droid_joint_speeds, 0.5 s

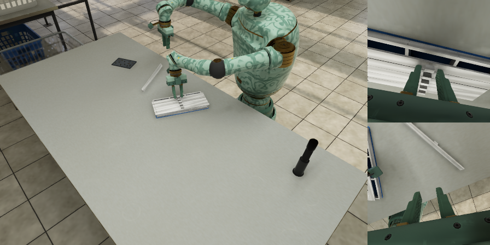R joints 121 46 -98 95 -116 115 -2, 541 -250 226, 0 0 -100, 22 -98 0, 30. L joints 96 -4 -99 60 119 -119 13, 557 14 45, 2 34 -94, -100 6 0, 30. Torso joints 224. Base. Camera 899 1129 965, -23 -68 -70, -95 33 -1

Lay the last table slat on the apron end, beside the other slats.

[0.00, 0.00, 0.00, 0.00, 0.00, 0.00, 0.00, 0.73, 0.24, 0.14, 0.13, 0.21, 0.28, -0.10, 0.08, 0.73, 0.000, 0.000, 0.000, 0.000]
